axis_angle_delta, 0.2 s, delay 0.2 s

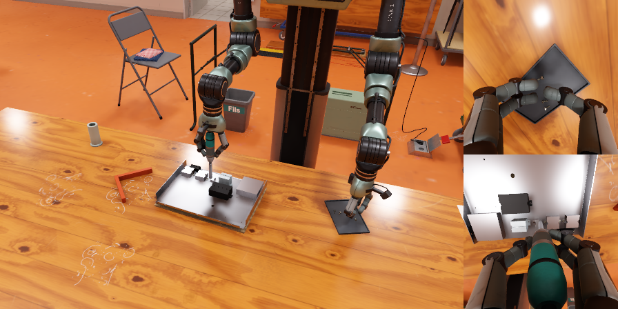R 372 -213 132, 2 -4 -100, -5 -100 3, 19, tips 0 -18 145, 12 20 146, -12 16 146. L 391 268 27, 0 0 -100, 91 -42 0, 7, tips 0 12 129, 12 -12 130, -12 -11 130. Base. Camera 1317 167 827, -78 -26 -57, -32 95 2

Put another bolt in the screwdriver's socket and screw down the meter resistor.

right position: 0.0 0.1 -0.2; rotation: -0.05 -0.99 -0.10 0.1; gripper: 0.4; thumb: 0.0 2.4 -1.1; index: 0.0 -2.4 -1.1; middle: 0.0 -1.4 -0.5
left position: 0.0 0.0 0.0; gripper: 0.6; thumb: 0.0 0.0 0.0; index: 0.0 0.0 0.0; middle: 0.0 0.1 0.0
